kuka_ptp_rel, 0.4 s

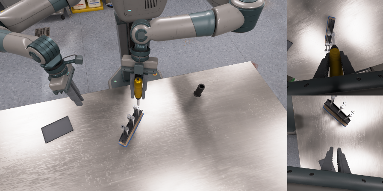R joints 56 70 -48 125 -99 90 -31, 520 -375 262, 22 13 -97, 96 -19 20, 14. L joints 99 5 -96 107 -108 80 -95, 568 -131 293, 39 -14 -91, 34 94 1, 33. Torso joints 753. Camera 922 -217 922, -48 15 -87, 25 97 3

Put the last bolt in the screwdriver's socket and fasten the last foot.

L: PTP_REL {A1 -0.67, A2 0.11, A3 -0.61, A4 0.16, A5 -0.89, A6 -0.37, A7 0.26}
L: GRIP(0.3)
